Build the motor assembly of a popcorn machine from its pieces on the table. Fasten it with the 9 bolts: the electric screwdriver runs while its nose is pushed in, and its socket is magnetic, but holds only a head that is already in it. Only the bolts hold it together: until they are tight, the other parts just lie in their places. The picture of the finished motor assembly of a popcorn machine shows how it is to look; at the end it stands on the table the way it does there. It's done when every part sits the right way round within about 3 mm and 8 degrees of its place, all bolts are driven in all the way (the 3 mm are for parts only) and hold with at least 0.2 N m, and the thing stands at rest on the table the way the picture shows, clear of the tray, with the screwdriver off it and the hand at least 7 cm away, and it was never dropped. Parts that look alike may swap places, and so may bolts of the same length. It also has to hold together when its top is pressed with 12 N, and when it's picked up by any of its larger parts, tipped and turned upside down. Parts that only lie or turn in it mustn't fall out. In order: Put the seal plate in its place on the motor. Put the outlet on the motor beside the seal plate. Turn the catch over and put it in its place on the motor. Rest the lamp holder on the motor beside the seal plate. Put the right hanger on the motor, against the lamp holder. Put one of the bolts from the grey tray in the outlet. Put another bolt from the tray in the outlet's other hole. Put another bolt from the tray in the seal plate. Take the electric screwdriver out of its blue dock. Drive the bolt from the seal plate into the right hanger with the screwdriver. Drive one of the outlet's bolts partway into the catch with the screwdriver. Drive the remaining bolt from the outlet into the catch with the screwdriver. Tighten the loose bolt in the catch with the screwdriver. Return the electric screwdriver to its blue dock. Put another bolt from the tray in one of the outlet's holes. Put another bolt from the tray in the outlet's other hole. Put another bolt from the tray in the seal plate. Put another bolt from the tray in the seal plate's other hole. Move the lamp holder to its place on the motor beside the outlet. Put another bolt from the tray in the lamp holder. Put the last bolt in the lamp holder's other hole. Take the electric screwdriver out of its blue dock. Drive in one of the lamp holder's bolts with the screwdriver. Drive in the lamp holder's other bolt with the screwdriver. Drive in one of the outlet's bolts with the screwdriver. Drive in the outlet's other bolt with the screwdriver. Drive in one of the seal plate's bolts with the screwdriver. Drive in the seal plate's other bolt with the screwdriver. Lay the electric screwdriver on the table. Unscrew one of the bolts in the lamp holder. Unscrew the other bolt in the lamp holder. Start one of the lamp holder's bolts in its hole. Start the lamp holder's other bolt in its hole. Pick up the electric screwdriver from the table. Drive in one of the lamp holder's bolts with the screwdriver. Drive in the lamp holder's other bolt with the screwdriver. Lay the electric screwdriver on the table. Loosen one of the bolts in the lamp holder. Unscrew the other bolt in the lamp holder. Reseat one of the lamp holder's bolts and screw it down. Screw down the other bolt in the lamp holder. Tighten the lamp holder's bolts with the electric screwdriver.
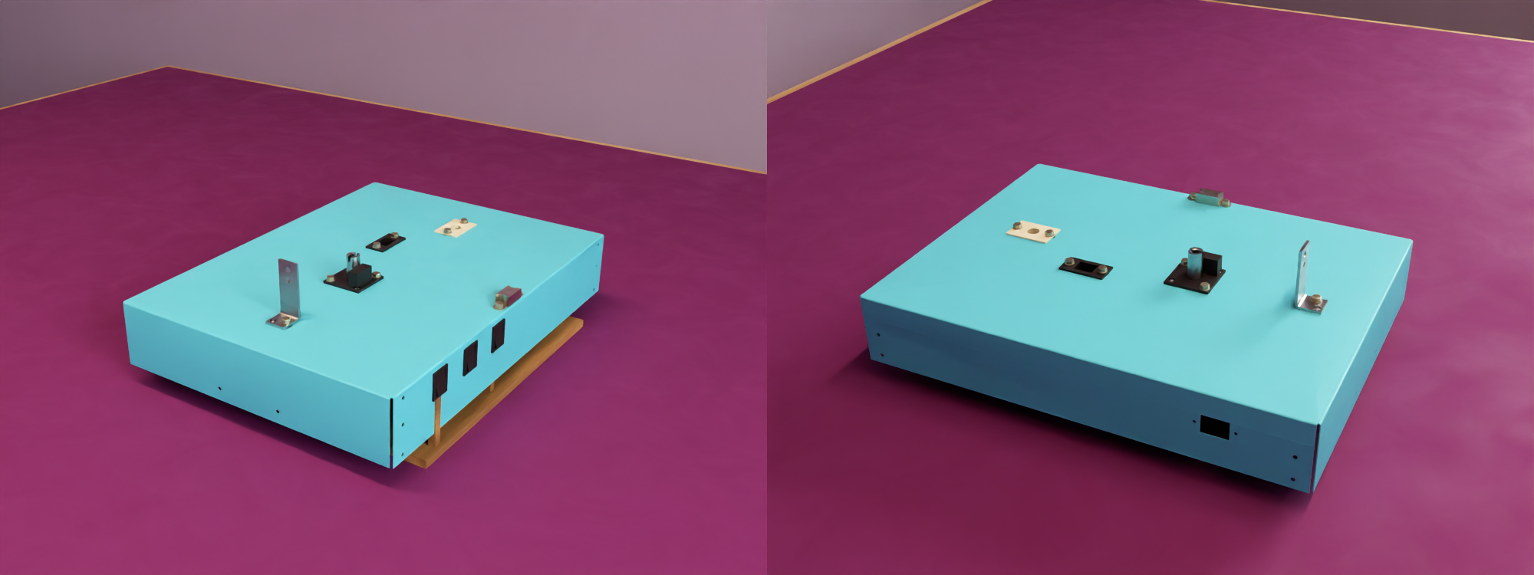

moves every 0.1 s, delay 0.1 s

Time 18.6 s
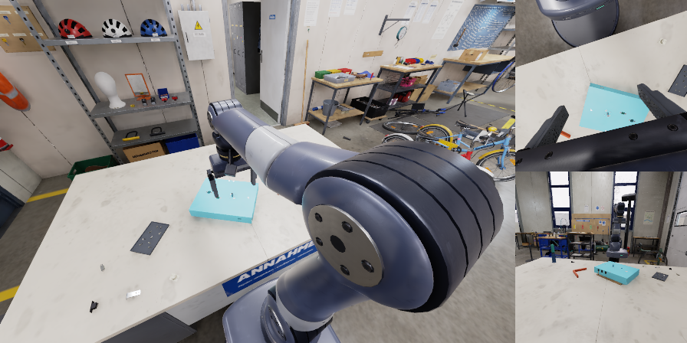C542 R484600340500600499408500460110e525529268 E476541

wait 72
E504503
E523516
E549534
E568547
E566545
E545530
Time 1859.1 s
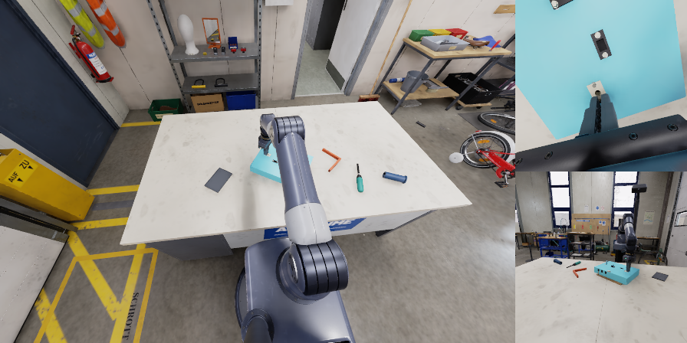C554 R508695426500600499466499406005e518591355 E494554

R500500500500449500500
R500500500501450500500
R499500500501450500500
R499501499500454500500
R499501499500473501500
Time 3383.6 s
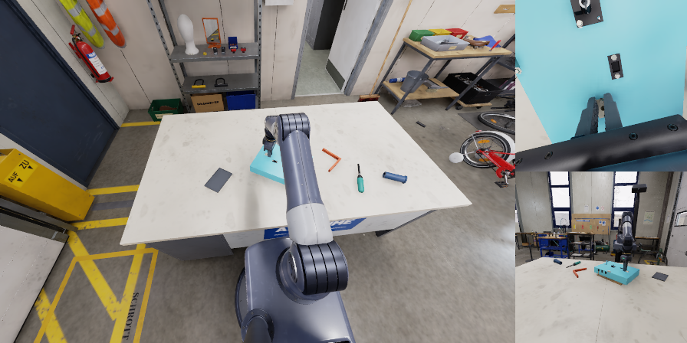C554 R513695423500600499472499404012e521588354 E494554

R500499499500450500500
R501499499500450500500
R501499499500451500500
R500499500500451500500
R500499500500450500500
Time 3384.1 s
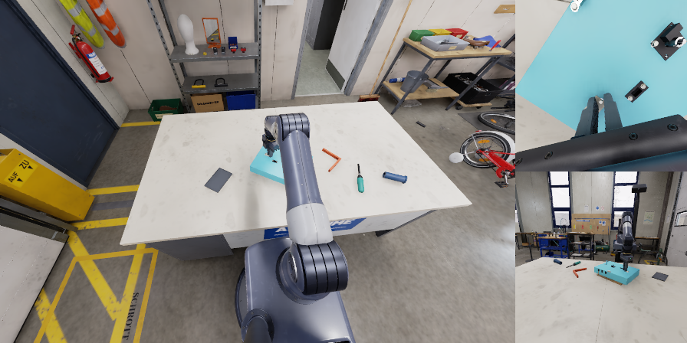C554 R513695423501600499569499427012e521589354 E494554

R501500499500450500500
R501500499500459500500
R500499499500478501500
hold
R501499499500499500500
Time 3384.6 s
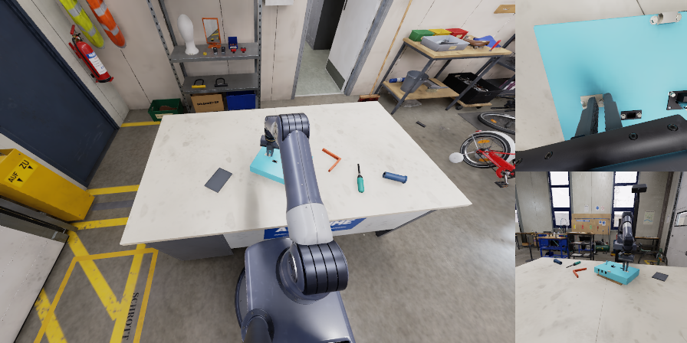C554 R513695423500600499597499477012e521589354 E494554

hold
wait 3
R500499500501500500488
hold
hold
hold
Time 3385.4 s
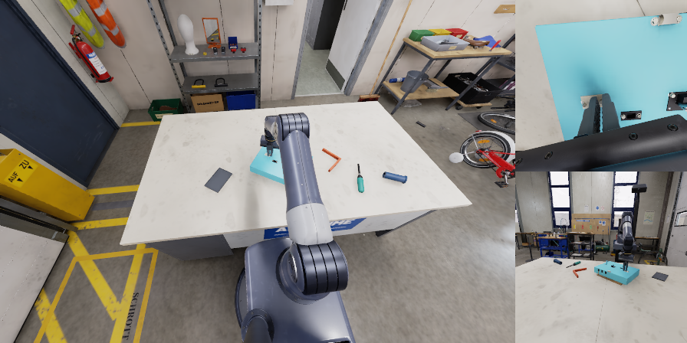C554 R513695423501600499597499478006e521588354 E494554

hold
hold
hold
hold
hold
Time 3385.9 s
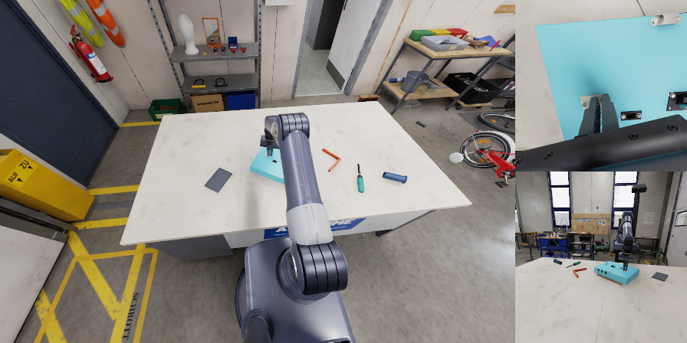C554 R513695423501600499597499478006e521588354 E494554

hold
hold
hold
hold
hold
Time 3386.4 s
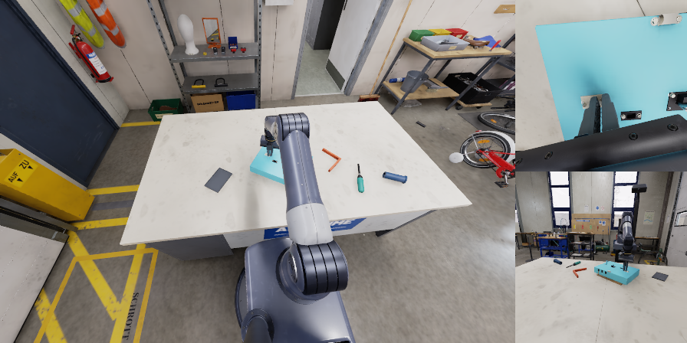C554 R513695423501600499597499478006e521588354 E494554

R501499499500506500500
R501500499500524500500
R501500499500539500500
R501500499500544500500
R500500499500546500500
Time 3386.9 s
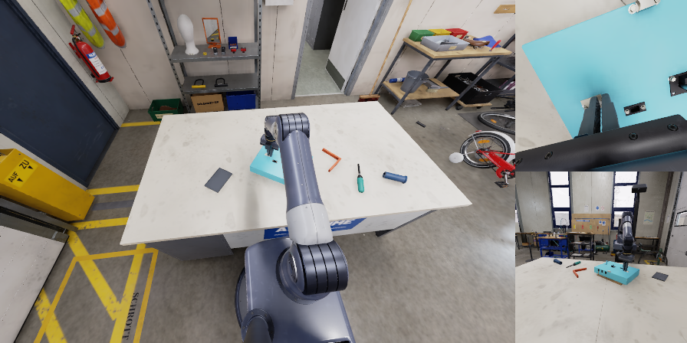C554 R513695423501600499580499440006e521588354 E494554

R500500499500546500500
R500500499500546500500
R500500499500545500500
R500500499500545500500
R500500499500546501500
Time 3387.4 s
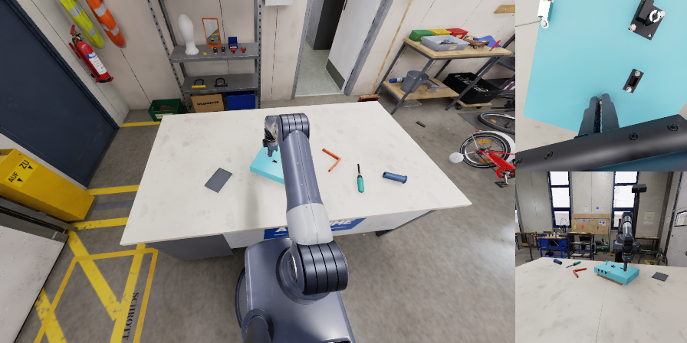C554 R513695423500600498506498400006e521589354 E494554

R500500499501546501500
R499500499500546500500
R499500499500545500500
R500499500500545500500
R500499500500545500500
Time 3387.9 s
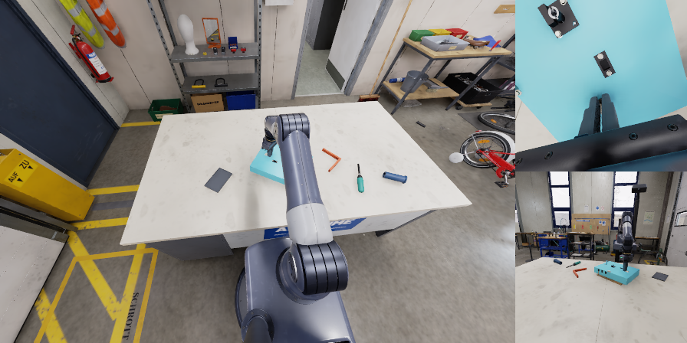C554 R513695423500600499433499426006e521588354 E494554

R500499500501545500500
R500499500501545500500
R501499500500546501500
R501499500500546501500
R502499500500546500500
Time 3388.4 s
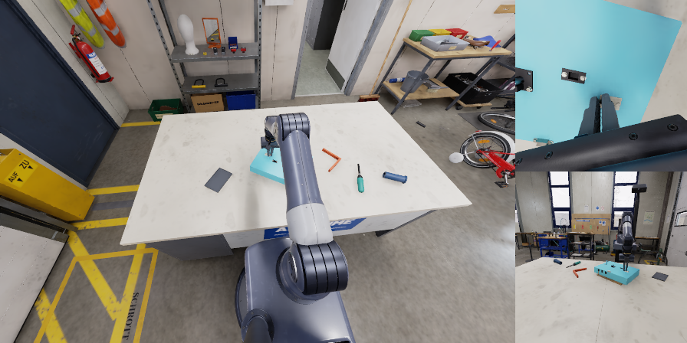C554 R513695423499600499400499503006e521588354 E494554

R502499500500546499500
R502499500500546500500
R502499500501546500500
R502499500500546500500
R502499500500540500500
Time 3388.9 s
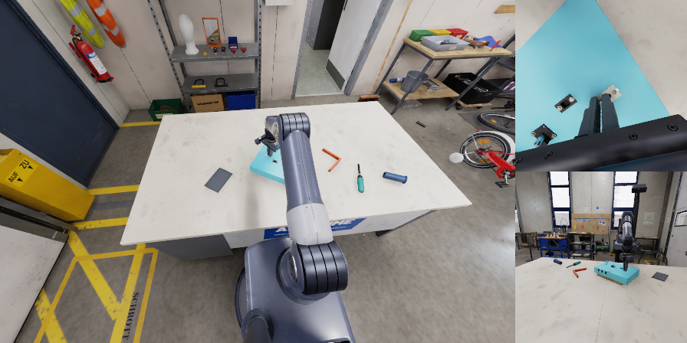C554 R513695423499600500445500583006e521588354 E494554

R503499500500523499500
hold
hold
hold
hold
